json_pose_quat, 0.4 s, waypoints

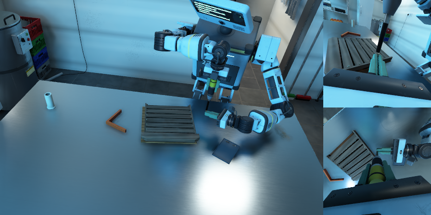R 454 28 277, 0 0 -100, 0 100 0, 32. L 453 38 114, -20 -97 -15, -98 20 0, 2. Base. Camera 1493 109 937, -74 -24 -63, -36 93 7
{"right": {"position": [0.454, 0.028, 0.277], "rotation": [0.001, 0.000, -1.000, 0.000], "gripper": 0.032}, "left": {"position": [0.453, 0.038, 0.114], "rotation": [0.504, 0.480, -0.587, 0.413], "gripper": 0.002}, "base": [0.000, 0.000, 0.000]}

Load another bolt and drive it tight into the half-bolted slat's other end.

{"right": {"position": [0.452, 0.028, 0.270], "gripper": 0.015}, "left": {"position": [0.453, 0.038, 0.115], "gripper": 0.003}}
